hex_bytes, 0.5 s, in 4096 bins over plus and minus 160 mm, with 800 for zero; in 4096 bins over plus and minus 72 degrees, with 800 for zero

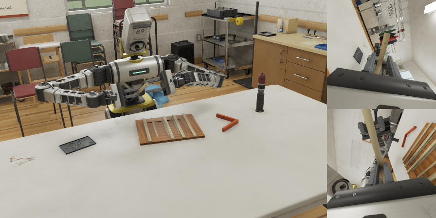R -155 523 1440, 92 0 39, 20 87 -46, 13. L -95 474 1373, -92 1 -39, -20 -86 46, 32. Base. Camera 734, -2 39 92, 100 5 0

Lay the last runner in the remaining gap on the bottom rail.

800800800800800800FFF80380686D800800800FED800800800
